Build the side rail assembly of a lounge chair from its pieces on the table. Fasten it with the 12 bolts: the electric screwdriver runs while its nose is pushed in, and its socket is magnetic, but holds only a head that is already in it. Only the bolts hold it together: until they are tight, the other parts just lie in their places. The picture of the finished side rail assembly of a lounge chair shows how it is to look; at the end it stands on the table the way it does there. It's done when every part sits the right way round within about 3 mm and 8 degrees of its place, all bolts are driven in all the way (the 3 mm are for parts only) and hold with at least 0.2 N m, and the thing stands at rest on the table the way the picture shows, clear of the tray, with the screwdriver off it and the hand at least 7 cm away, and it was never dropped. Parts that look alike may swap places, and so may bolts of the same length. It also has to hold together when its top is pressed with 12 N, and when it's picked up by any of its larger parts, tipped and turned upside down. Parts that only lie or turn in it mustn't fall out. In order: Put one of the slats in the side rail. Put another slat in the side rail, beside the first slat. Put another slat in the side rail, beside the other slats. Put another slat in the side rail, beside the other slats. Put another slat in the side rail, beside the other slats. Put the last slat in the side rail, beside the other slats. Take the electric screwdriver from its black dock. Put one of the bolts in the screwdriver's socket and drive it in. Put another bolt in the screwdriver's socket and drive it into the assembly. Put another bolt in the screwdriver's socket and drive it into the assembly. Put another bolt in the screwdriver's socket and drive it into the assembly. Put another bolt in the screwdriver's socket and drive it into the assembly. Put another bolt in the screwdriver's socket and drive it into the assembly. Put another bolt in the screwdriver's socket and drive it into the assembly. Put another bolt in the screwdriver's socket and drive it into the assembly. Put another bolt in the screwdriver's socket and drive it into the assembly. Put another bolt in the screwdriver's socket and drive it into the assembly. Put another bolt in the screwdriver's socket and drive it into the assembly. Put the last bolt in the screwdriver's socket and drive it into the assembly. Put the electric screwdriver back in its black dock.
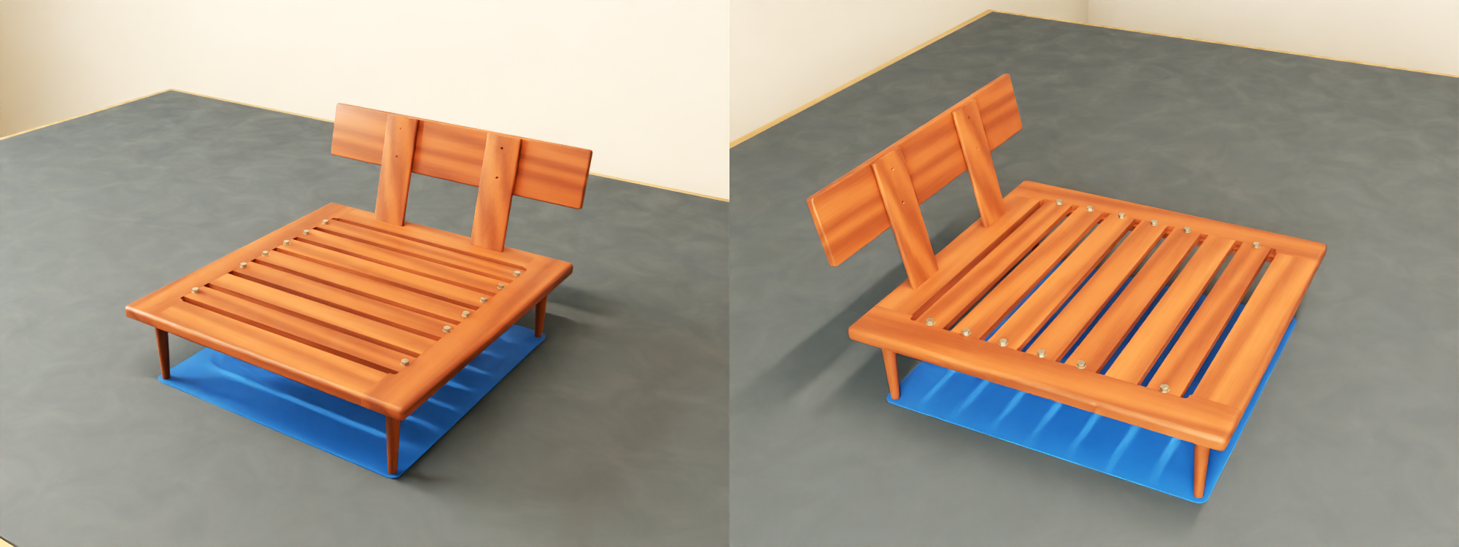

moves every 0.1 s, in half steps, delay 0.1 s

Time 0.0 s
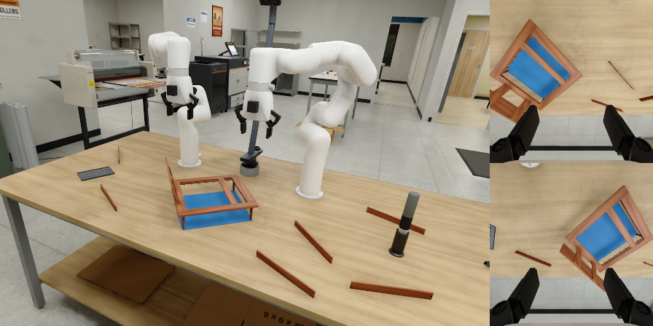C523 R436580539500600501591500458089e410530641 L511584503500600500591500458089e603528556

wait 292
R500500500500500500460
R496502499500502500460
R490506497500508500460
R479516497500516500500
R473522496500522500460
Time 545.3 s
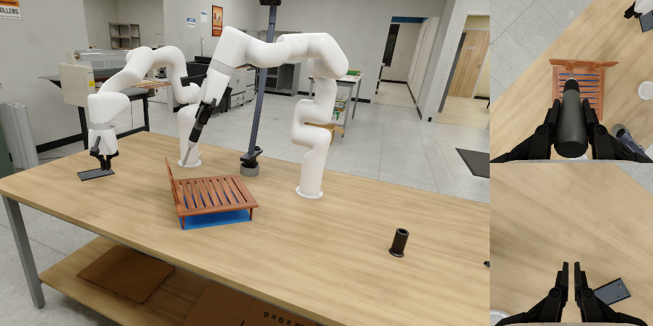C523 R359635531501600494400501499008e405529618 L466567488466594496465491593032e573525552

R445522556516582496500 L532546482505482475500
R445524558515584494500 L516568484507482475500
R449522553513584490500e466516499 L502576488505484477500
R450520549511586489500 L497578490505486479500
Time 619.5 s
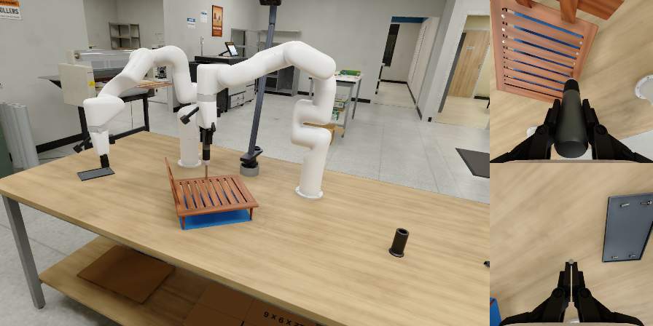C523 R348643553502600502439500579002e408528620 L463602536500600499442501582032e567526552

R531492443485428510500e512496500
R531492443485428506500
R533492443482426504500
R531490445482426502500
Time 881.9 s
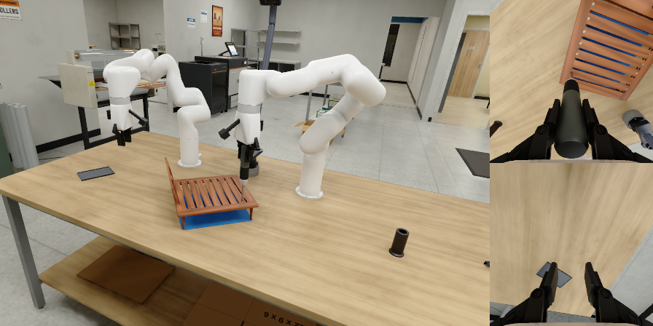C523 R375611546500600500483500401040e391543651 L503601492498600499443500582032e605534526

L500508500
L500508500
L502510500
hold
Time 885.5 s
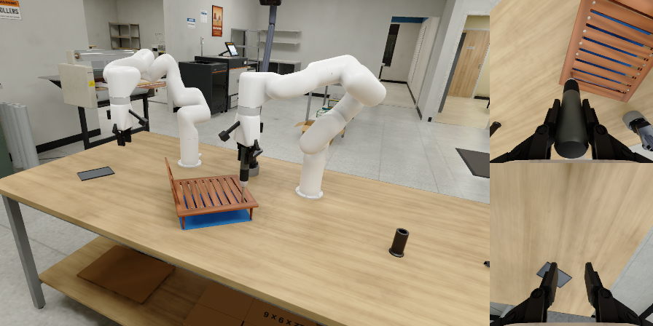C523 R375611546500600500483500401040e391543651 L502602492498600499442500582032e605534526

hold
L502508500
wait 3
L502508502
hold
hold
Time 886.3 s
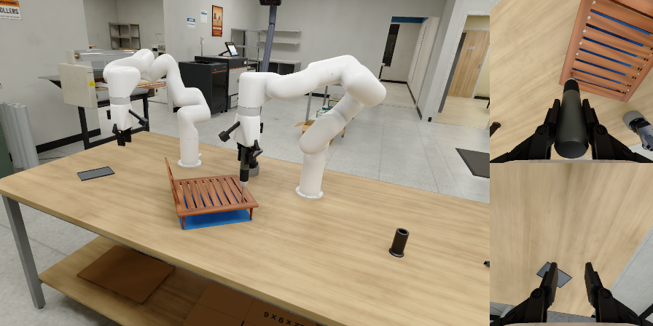C523 R375611546500600500483500401040e391543651 L502602492498600499442500582032e605534526

hold
hold
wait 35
L502506500
L502502500
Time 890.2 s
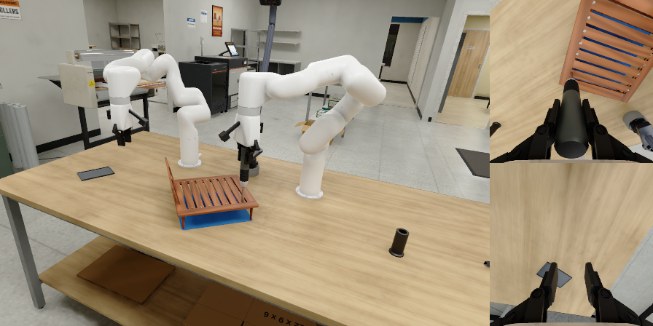C523 R375611546500600500483500401040e391543651 L503602492498600499442500582032e605534526

L502496500
L502488500
L504478499
L514466496
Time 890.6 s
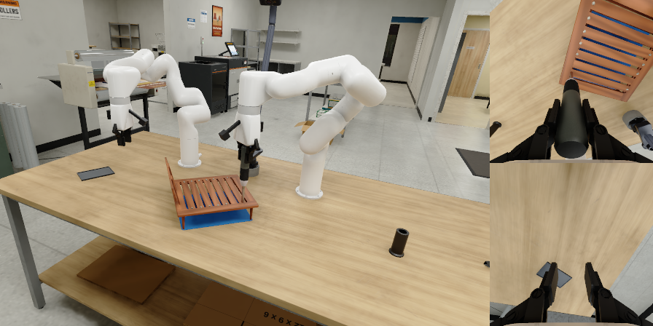C523 R375611546500600500483500401040e391543651 L503602492498600499443500582032e605535526

L523462493
L539468487
L550470483
L568476479e552522511
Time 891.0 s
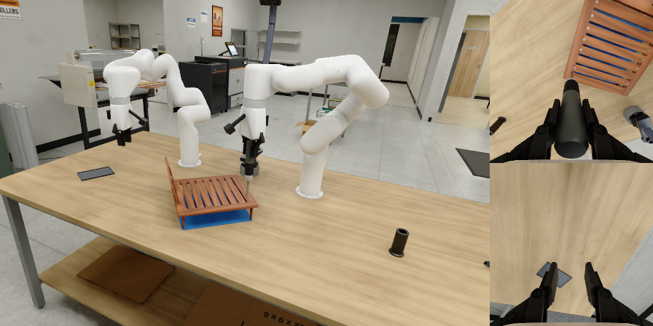C523 R375611546500600500483500401040e391543651 L508595491499600499443500582032e609536526

L582484479
L593490473
L597492469
L599492471
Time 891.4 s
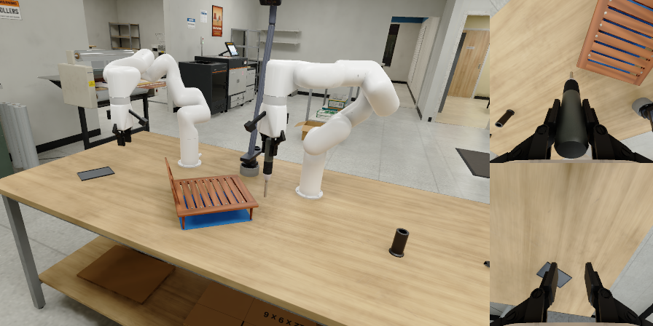C523 R375611546500600500483500401040e391543651 L525591486498600498442500582032e623543528

L603488472e555538533
L601490472
L599492473
L597492471
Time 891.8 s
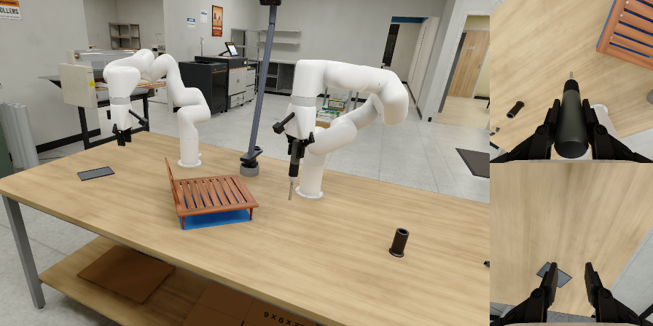C523 R375611546500600500483500401040e391543651 L547590479498600499443500582032e635552535

L595490471
L599490469
L597490471
L597488471
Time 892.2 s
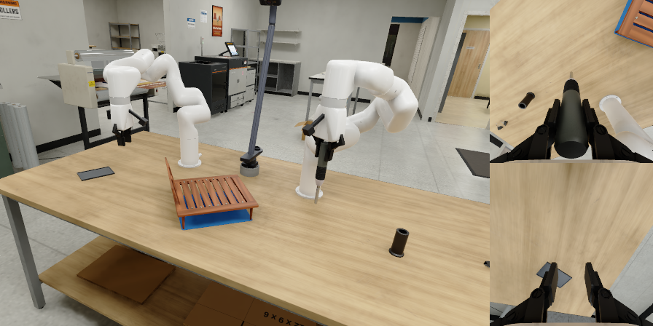C523 R375611546500600500483500401040e391543651 L569588473498600499442500582032e642560541

L599488469
L601490470
L603490474
L597490473
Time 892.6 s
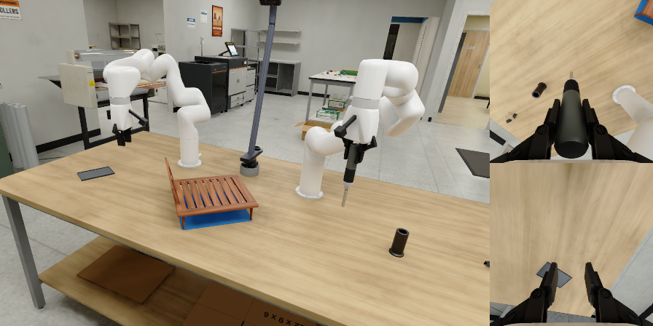C523 R375611546500600500483500401040e391543651 L591586467498600499443500582032e646565546

L595490469
L594490467
L594490467
L589496470
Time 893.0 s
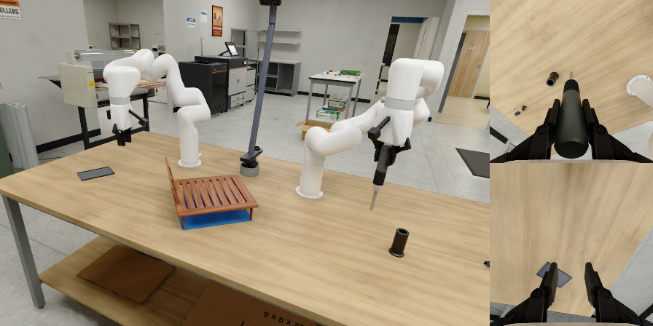C523 R375611546500600500483500401040e391543651 L612585461498600499442500582032e647567548

L581504473
L565516475
L549522477
L532530484
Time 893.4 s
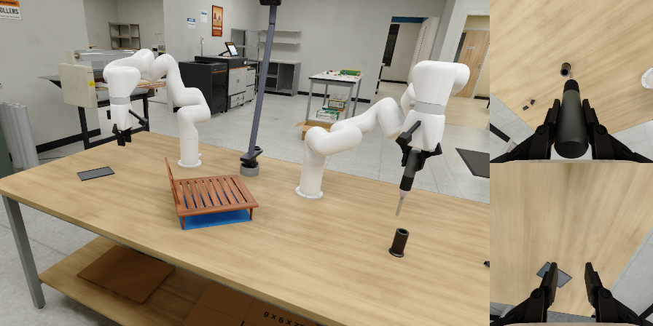C523 R375611546500600500483500401040e391543651 L630586455498600499442500582032e647568548

L521536491e510524503
L509542495
L502544498
L498542500
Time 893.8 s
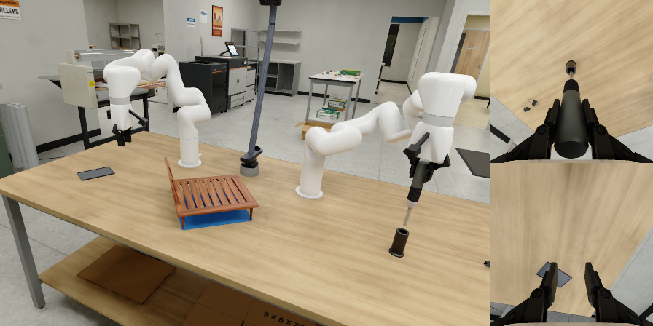C523 R375611546500600500483500401040e391543651 L635594452499600499442500582032e649572548

L501540504
L501538504
L498536500
L498532500e507522505
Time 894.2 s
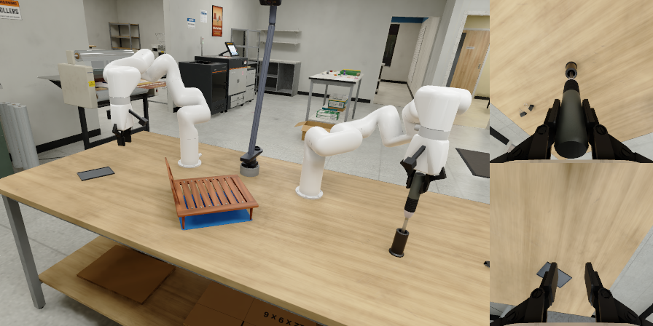C523 R375611546500600500483500401040e391543651 L635604453499600499442500582032e651576551

L500532500
L500530498
L501522496
L502518498
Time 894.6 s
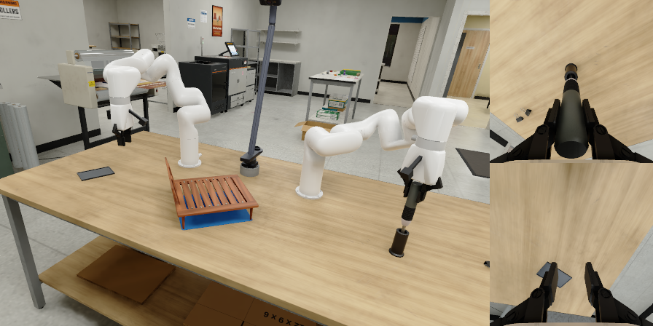C523 R375611546500600500483500401040e391543651 L635611452499600499442500582032e652581552

L502516498
L500510498
L500508500
L500510500
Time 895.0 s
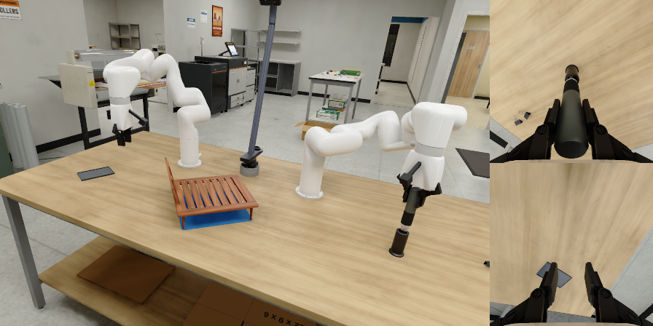C523 R375611546500600500483500401040e391543651 L635615452499600499443500582032e652582552

L498512500
L498510500
L500506500
L500504500
